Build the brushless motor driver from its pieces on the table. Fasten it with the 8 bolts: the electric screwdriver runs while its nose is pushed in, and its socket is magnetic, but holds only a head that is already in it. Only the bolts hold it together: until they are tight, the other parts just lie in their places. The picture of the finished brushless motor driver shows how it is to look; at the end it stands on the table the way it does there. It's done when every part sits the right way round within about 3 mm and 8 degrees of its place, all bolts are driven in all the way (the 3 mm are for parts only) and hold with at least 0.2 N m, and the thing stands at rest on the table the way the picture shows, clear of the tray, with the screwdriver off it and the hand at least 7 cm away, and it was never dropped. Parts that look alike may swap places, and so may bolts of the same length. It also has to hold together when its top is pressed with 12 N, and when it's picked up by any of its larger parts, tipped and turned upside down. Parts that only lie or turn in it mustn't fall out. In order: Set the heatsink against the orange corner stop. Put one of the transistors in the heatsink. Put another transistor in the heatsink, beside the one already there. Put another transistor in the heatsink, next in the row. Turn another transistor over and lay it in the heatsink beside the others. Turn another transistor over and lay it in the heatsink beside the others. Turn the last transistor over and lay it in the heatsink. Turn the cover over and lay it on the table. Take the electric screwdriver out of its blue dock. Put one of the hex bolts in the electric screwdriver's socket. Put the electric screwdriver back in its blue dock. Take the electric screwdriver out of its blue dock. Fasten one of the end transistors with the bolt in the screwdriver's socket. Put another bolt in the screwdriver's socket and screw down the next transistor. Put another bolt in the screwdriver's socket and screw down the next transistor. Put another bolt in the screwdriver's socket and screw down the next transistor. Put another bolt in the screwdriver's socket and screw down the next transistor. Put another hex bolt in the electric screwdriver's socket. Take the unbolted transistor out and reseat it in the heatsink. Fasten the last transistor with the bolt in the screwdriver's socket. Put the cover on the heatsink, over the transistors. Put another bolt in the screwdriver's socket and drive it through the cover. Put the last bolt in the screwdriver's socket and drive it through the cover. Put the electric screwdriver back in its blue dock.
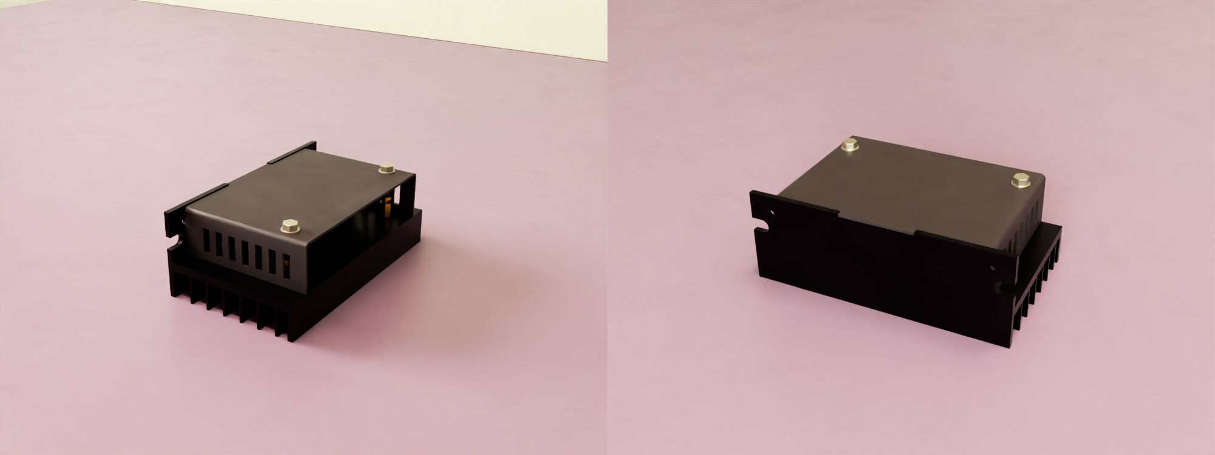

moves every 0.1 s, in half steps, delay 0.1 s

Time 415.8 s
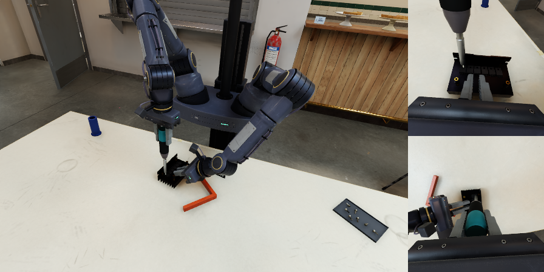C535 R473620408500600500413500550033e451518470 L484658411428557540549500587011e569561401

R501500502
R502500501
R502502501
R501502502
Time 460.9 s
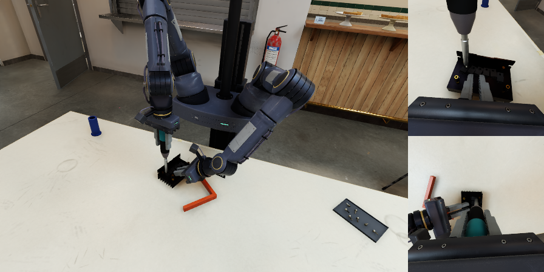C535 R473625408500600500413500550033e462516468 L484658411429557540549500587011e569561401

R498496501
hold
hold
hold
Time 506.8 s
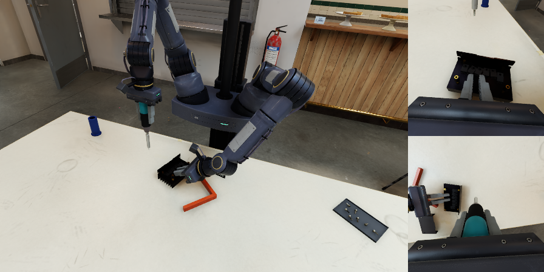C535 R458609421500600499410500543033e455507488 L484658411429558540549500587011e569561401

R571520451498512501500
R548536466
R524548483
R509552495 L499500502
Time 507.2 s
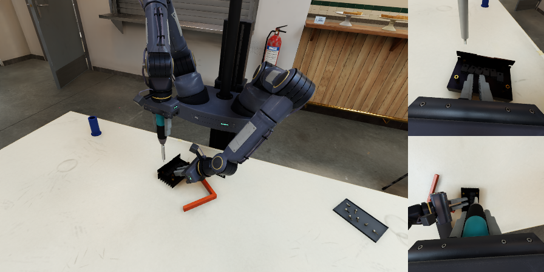C535 R473614411499600498413500550033e462511476 L484658411429557540549500587011e569561401

R501546502 L499502502
R499532502
R499516502
R499506502
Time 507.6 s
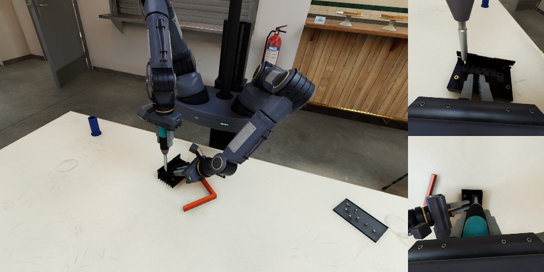C535 R474623410499600498413500550033e462514470 L484658411428557540549500587011e569561401

hold
hold
hold
hold
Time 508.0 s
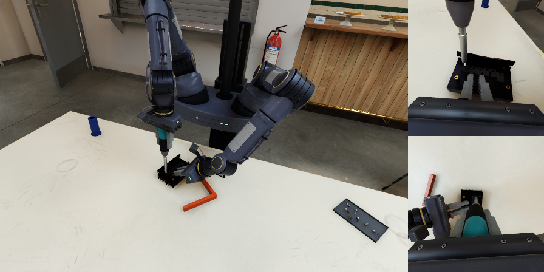C535 R474625410500600498413501550033e462514469 L484658411428557540549500587011e569561401

hold
hold
hold
hold
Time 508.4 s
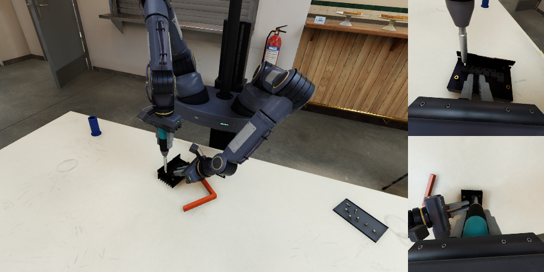C535 R474625410499600498413500550033e462514469 L484658411428557540549500587011e569561401

hold
hold
hold
hold
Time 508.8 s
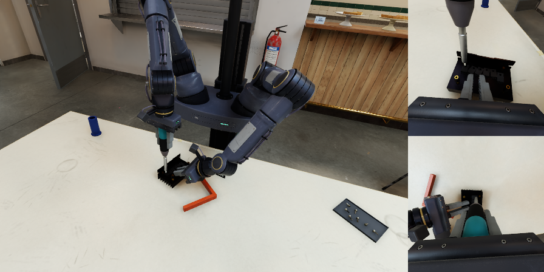C535 R474625410499600498413501550033e462514469 L484658411428557540549500587011e569561401

hold
hold
hold
hold
hold
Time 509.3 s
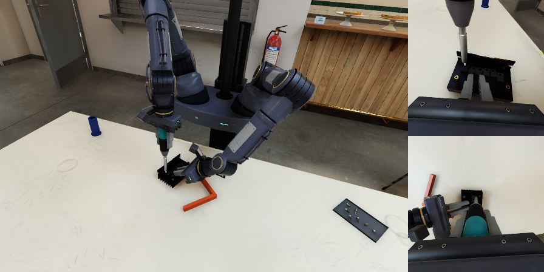C535 R474625410499600498413501550033e462514469 L484658411428557540549500587011e569561401

hold
hold
hold
hold
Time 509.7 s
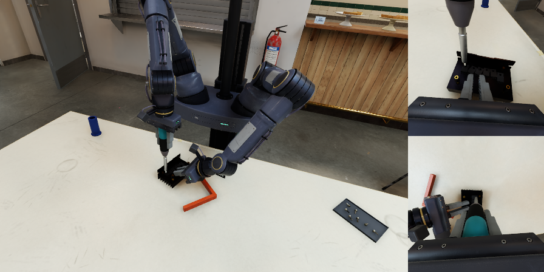C535 R474625410499600498413501550033e462514469 L484658411428557540549500587011e569561401

hold
hold
R501500504
R499502504
R499504504
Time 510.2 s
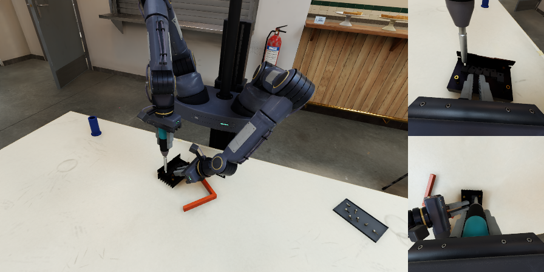C535 R474625410500600498413501550033e462514469 L484658411428557540549500587011e569561401

R499504504
R499502504
R499500504
R501500502
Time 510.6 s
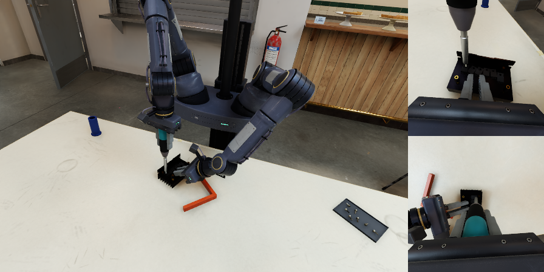C535 R474626410500600498413501550033e462515469 L484658411428557540549500587011e569561401

hold
R501496502 L501498502
hold
hold
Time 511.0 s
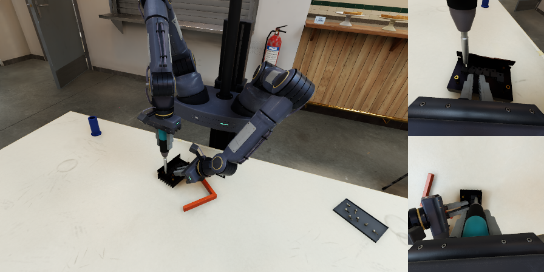C535 R474627411499600498413500550033e462515469 L484658411428557540549500587011e569561401

hold
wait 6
R501498502
hold
hold
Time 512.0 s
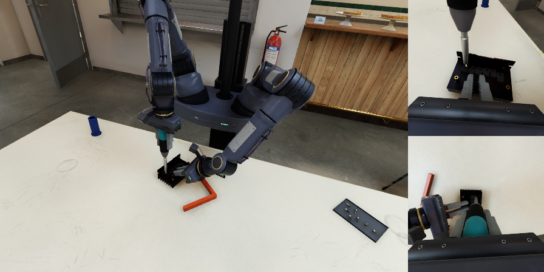C535 R474627411500600498413501550033e462515469 L484658411429557540549500587011e569561401

hold
hold
hold
hold
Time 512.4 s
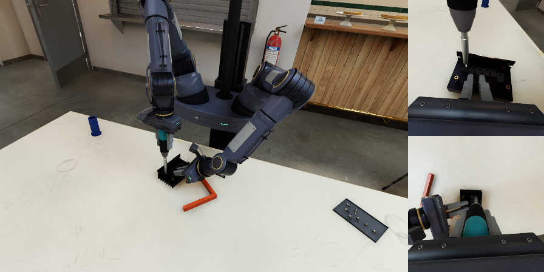C535 R474627411500600498413501550033e462515469 L484658411429557540549500587011e569561401

hold
hold
hold
hold
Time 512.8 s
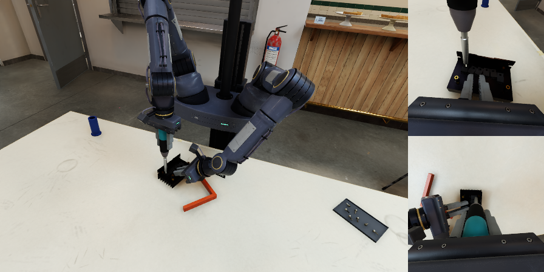C535 R474627411500600498413501550033e462515469 L484658411429557540549500587011e569561401

hold
hold
hold
R501494502
R501492502
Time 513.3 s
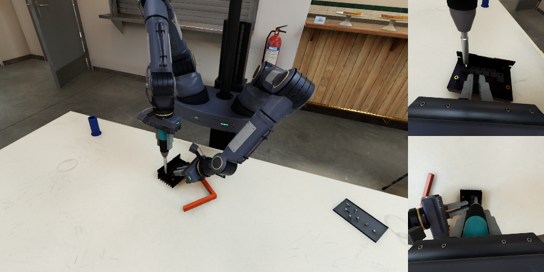C535 R474627411500600498413501550033e462515469 L484658411429557540549500587011e569561401

hold
hold
R500498500
R500500500
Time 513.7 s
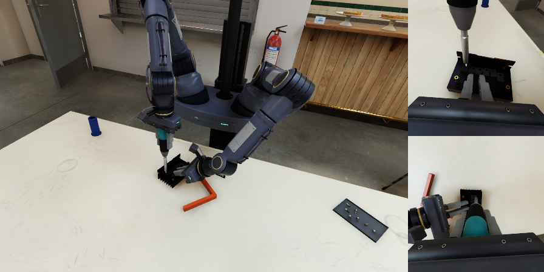C535 R474626411500600498413501550033e462515469 L484658411429557540549500587011e569561401

R499500502
R499500504
hold
R501498502
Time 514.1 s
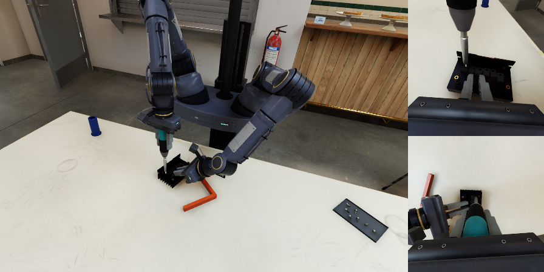C535 R473627411500600498413501550033e462515469 L484658411429557540549500587011e569561401

R500500500
hold
R501500502
R501500502
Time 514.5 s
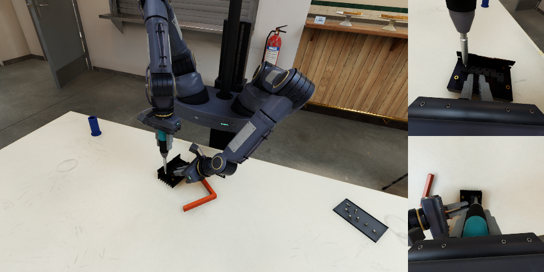C535 R473627410500600498413501550033e462515468 L484658411429557540549500587011e569561401

R501502502
R501502502
hold
hold
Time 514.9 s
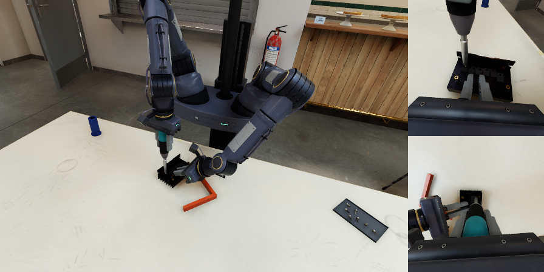C535 R473628410500600498413501550033e462515468 L484658411429557540549500587011e569561401

hold
hold
hold
hold
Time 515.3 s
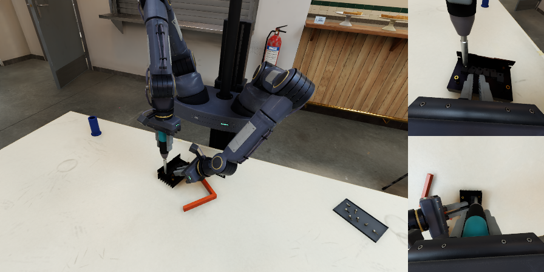C535 R474628410500600498413501550033e462515468 L484658411429557540549500587011e569561401

hold
hold
R501498502
hold
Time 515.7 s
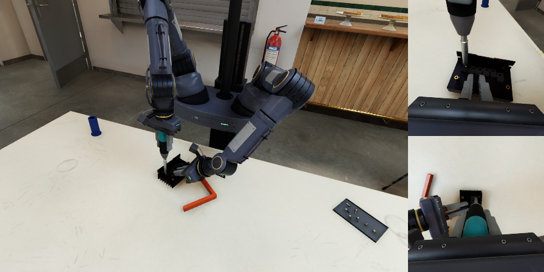C535 R474628410500600498413501550033e462515468 L484658411429557540549500587011e569561401

hold
hold
hold
hold
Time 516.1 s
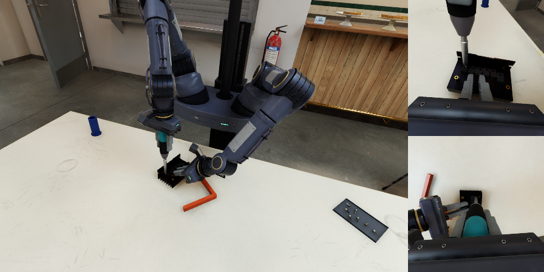C535 R474628410500600498413501550033e462516468 L484658411429557540549500587011e569561401

hold
hold
hold
hold
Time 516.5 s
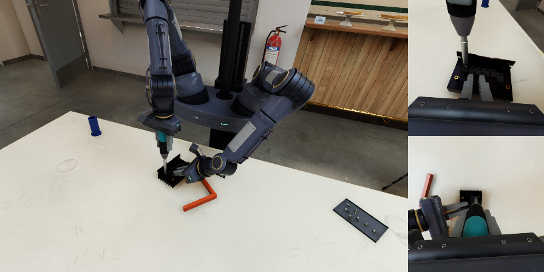C535 R474628410500600498413501550033e462516468 L484658411429557540549500587011e569561401

hold
hold
hold
hold
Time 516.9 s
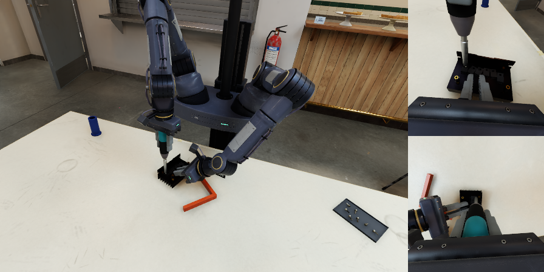C535 R474628410500600498413501550033e462516468 L484658411429557540549500587011e569561401

hold
hold
hold
hold
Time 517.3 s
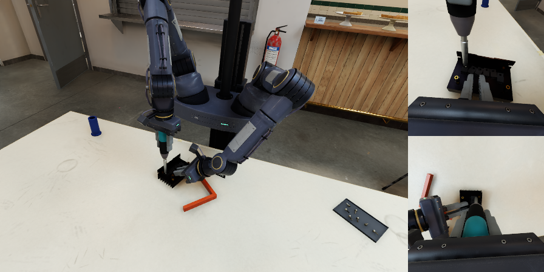C535 R474628410500600498413501550033e462516468 L484658411429557540549500587011e569561401

hold
hold
hold
hold
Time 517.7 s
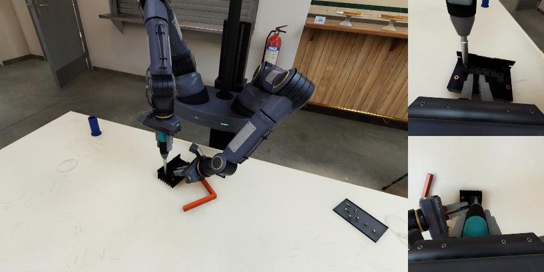C535 R474628410500600498413501550033e462516468 L484658411429557540549500587011e569561401

hold
hold
hold
hold
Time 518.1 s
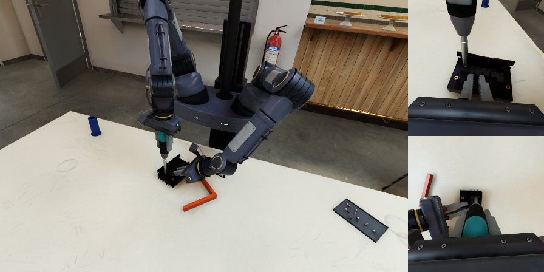C535 R474628410500600498413501550033e462516468 L484658411429557540549500587011e569561401

hold
hold
hold
hold
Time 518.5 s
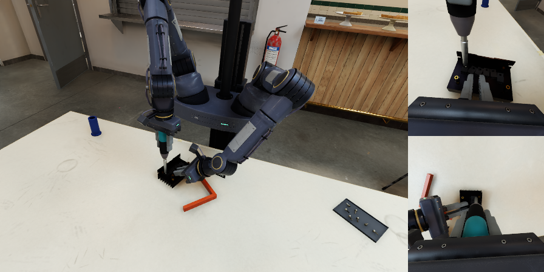C535 R474628410500600498413501550033e462516468 L484658411429557540549500587011e569561401

hold
hold
hold
hold
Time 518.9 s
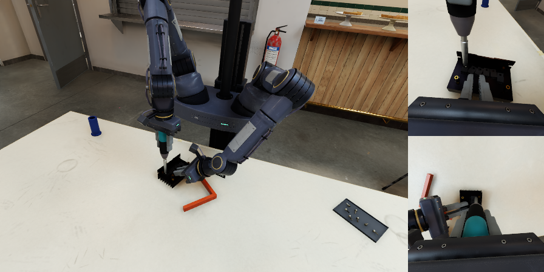C535 R474628410500600498413501550033e462516468 L484658411429557540549500587011e569561401

R501498502
R501500502
hold
R501500502
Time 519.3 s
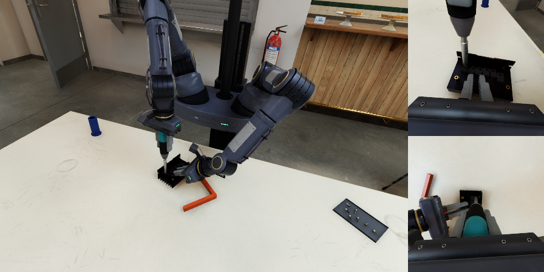C535 R474629410500600498413501550033e462516467 L484658411429557540549500587011e569561401

R501496502
hold
hold
hold
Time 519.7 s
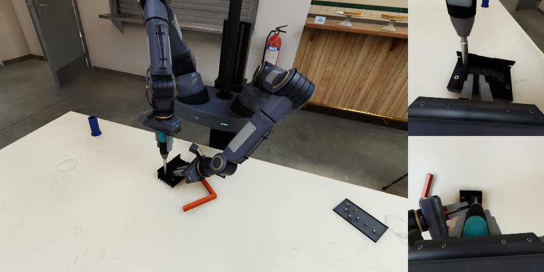C535 R474629410499600498413500550033e462516467 L484658411429557540549500587011e569561401

hold
hold
hold
hold
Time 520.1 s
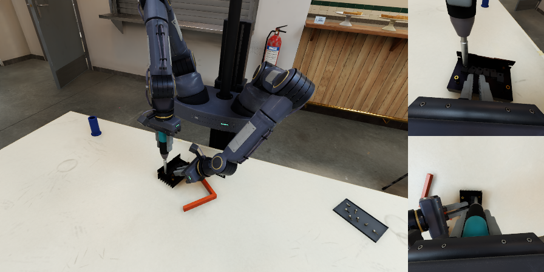C535 R474629410500600498413500550033e462516467 L484658411429557540549500587011e569561401

hold
hold
hold
L501500502
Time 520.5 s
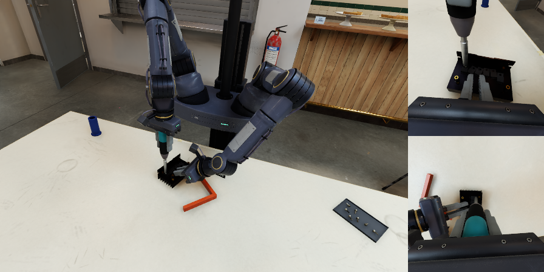C535 R474629410500600498413501550033e462516467 L484658411429557540549500587011e569561401

hold
L499502502
L499504502
R501498502
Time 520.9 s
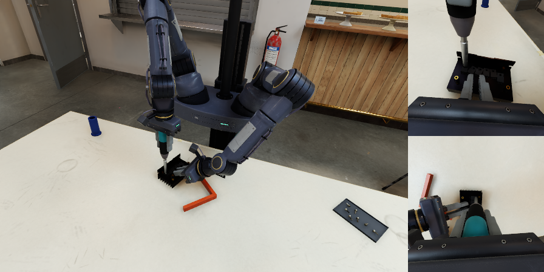C535 R474629410499600498413501550033e462516467 L484658411428557540549500587011e569561401

hold
hold
hold
hold
hold
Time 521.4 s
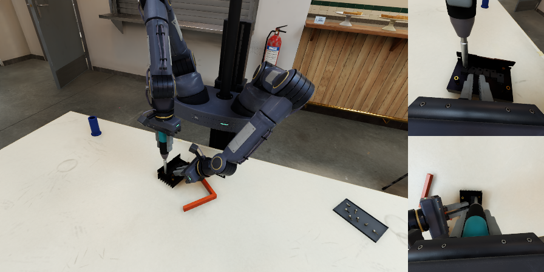C535 R474629410499600498413500550033e463516467 L484658411428557540549500587011e569561401

hold
L501506502
L501508502
hold
hold
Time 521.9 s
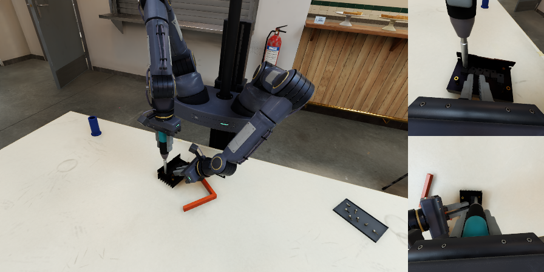C535 R474629410499600498413500550033e463516467 L483658411428557540549500587011e569561401

hold
hold
hold
hold
